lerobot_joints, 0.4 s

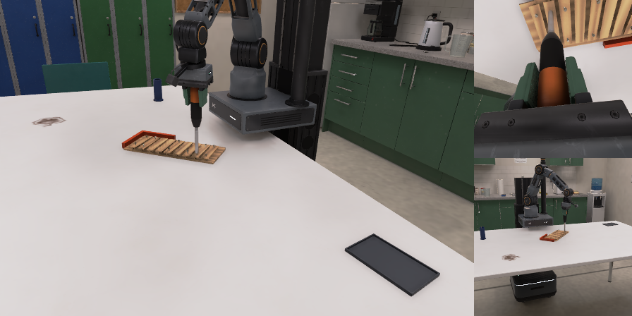R joints -39 19 111 -1 59 -7, 364 243 190, -11 -11 -99, 72 -69 0, 33. Torso joints 480. Base. Camera 726 1208 469, -42 -81 -41, -89 45 3
{"j1.pos": -39.1, "j2.pos": 19.4, "j3.pos": 111.0, "j4.pos": -1.2, "j5.pos": 58.5, "j6.pos": -6.5, "grip.pos": 35, "t1.pos": 479.9, "forward.pos": 0.0, "left.pos": 0.0, "turn_left.pos": 0.0}

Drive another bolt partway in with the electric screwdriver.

{"j1.pos": -39.0, "j2.pos": 19.3, "j3.pos": 111.0, "j4.pos": -1.2, "j5.pos": 58.7, "j6.pos": -6.6, "grip.pos": 0, "t1.pos": 479.9, "forward.pos": 0.0, "left.pos": 0.0, "turn_left.pos": 0.0}
